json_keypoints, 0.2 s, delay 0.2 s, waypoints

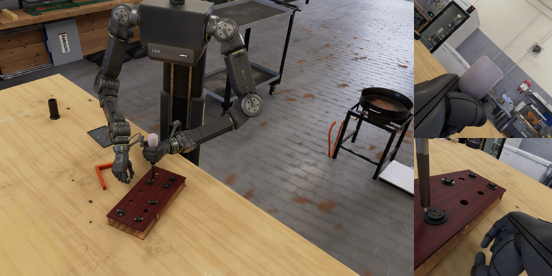R 499 -34 783, -1 37 -93, 100 0 -1, 2, tips 15 29 90, 15 50 92, 6 37 63, -8 33 56, -18 32 50. L 516 7 968, 26 -96 6, -96 -27 -11, 0, tips 29 -53 86, 17 -30 59, 5 -29 59, -8 -25 55, -18 -25 53. Base. Camera 1541 431 1787, -81 -14 -57, -22 97 8
{"right": {"points": [499.4, -78.9, 894.9, 487.7, -34.2, 783.6, 509.8, -34.2, 783.4], "thumb": [14.6, 28.9, 90.4], "index": [15.3, 50.4, 91.5], "middle": [5.5, 36.7, 62.6], "ring": [-8.5, 33.5, 55.5], "little": [-18.3, 32.5, 49.8]}, "left": {"points": [484.6, 122.6, 960.4, 506.5, 4.4, 966.8, 525.6, 9.7, 969.1], "thumb": [29.4, -53.2, 86.2], "index": [16.6, -30.4, 58.7], "middle": [4.6, -29.0, 58.7], "ring": [-7.7, -25.4, 55.5], "little": [-17.9, -24.6, 53.3]}, "base": [0.0, 0.0, 0.000]}

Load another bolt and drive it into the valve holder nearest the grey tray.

{"right": {"points": [499.4, -79.2, 895.3, 487.4, -34.1, 784.1, 510.1, -34.3, 783.9], "thumb": [13.6, 27.9, 90.7], "index": [15.3, 50.3, 91.5], "middle": [5.7, 36.8, 61.7], "little": [-18.2, 32.4, 49.7]}, "left": {"points": [485.7, 122.6, 954.8, 507.6, 4.4, 962.1, 526.7, 9.8, 964.4], "thumb": [28.2, -56.1, 84.7], "index": [16.9, -39.3, 46.7], "middle": [3.7, -38.0, 49.6], "ring": [-9.2, -35.3, 44.3], "little": [-18.0, -33.6, 37.3]}, "base": [-0.3, -0.2, 0.001]}
